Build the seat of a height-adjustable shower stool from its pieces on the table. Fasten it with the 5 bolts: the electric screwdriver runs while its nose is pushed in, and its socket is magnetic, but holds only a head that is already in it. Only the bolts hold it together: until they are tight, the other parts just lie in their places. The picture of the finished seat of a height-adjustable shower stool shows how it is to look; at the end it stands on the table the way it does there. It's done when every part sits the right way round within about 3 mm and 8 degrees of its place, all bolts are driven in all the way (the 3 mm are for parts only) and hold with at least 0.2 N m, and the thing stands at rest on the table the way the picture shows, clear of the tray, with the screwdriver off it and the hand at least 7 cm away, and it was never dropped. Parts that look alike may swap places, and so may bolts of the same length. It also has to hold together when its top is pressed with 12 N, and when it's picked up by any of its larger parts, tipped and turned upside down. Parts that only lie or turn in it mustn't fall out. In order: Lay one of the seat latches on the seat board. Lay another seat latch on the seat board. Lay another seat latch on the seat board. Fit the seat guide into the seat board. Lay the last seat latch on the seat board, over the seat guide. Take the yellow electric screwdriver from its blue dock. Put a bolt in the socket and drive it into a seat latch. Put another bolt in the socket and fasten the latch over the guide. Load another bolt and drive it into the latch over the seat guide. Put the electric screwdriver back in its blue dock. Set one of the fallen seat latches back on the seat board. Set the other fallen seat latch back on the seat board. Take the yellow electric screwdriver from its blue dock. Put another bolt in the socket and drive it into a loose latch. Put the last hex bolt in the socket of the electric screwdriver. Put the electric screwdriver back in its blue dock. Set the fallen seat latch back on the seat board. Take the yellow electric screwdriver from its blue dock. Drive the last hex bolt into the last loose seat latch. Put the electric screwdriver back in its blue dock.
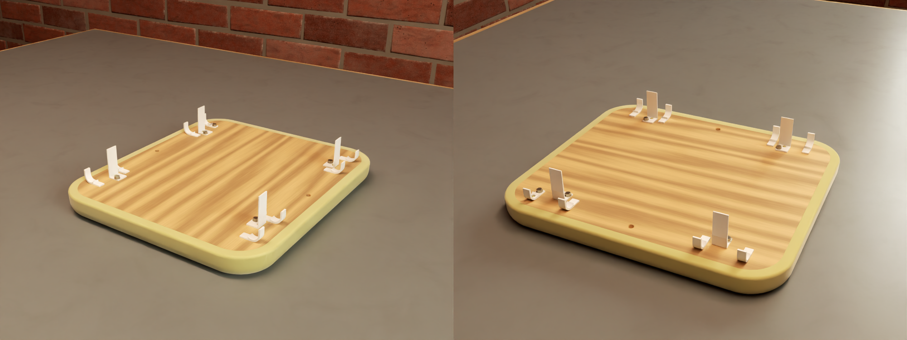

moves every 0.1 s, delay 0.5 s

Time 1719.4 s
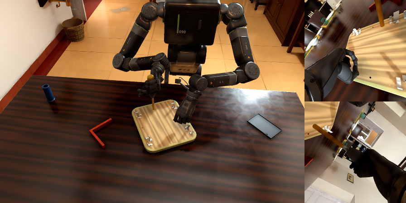C542 R485677456416511446554502416000t515554618i525548625m505538619r490539573l478537570e455693546 L538721454503600502560497580000t517459606i522451607m506456567r490459560l479459554e623681500

R512488488503503487500 L549500503505505499500t501503500i499494500m500501506r500502508l501502506e538484513
R508491493502502491500 L548499499504505500500t501502501i499496501m500500505l500501505
R504495498t502511495 L549499496503504501500t501504501i499495501r500500504
L550500494503504502500i500497500m500500502r500500502l500500502
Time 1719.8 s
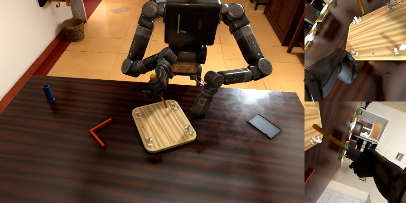C542 R492671448418534454547494412000t516554618i527548625m505538619r490539573l478537570e469694532 L559718458508599510563487576000t516459606i519450607m506456564r490458557l478458552e639678504

L549501494502505502500m500500502
Rt503511494i493488494 L547501494501505503500t500502500i500498500m500500502
L546502494500504504500t500501500m500500502
L548503492498504504500t500501500m500499502
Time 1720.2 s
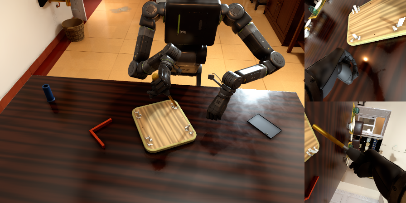C542 R497668443423548459541490409000t516554618i527548625m505538619r490539573l478537570e479691523 L580719459510598516568482571000t517460606i519446608m506457570r490460565l479461558e655672509

Ri494491496 L548504491497505504500
L548503488496504504500t500501500
Ri496489495 L547504484495504505500
Ri498486494 L546506481494504505500
